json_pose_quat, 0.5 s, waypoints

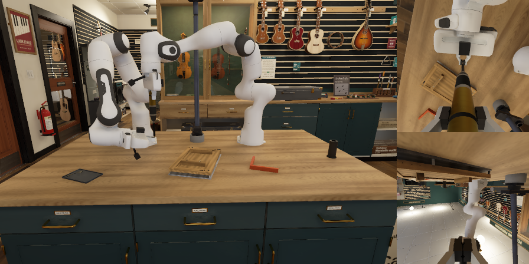R 403 -228 139, -33 93 -17, -94 -34 0, 2. L 399 -216 348, 0 -2 -100, -91 -41 0, 31. Camera 1476 -18 463, -97 2 -26, 2 100 -1
{"right": {"position": [0.403, -0.228, 0.139], "rotation": [0.372, -0.625, 0.439, 0.527], "gripper": 0.002}, "left": {"position": [0.399, -0.216, 0.348], "rotation": [0.006, 0.839, -0.544, 0.005], "gripper": 0.031}}

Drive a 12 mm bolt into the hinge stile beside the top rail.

{"right": {"position": [0.403, -0.228, 0.140], "rotation": [0.373, -0.625, 0.438, 0.527], "gripper": 0.000}, "left": {"position": [0.400, -0.215, 0.346], "gripper": 0.000}}
